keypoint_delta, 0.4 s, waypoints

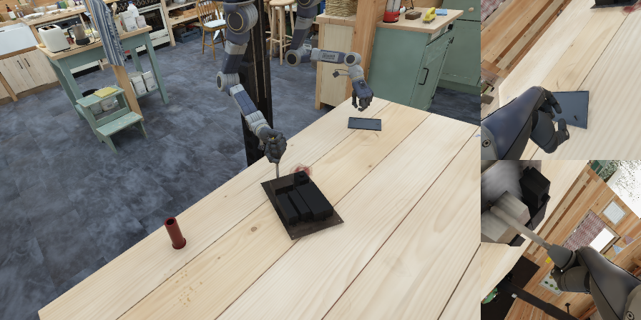R 33 625 771, -31 2 -95, 95 -1 -31, 0, tips 36 63 103, 20 35 71, 5 34 70, -9 31 64, -22 32 60. L 487 747 1241, -1 100 1, -30 -1 96, 3, tips 18 -33 106, 18 -60 108, 6 -43 74, -10 -40 66, -21 -39 59. Base. Camera 1562, -7 62 78, 99 12 0

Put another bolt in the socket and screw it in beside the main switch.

R498438505499502499499502499t499503499i501509487m500510489r499509486l501509491 L500500501499500504501500496t500500500i500500500m500500500l500500499 B500500500
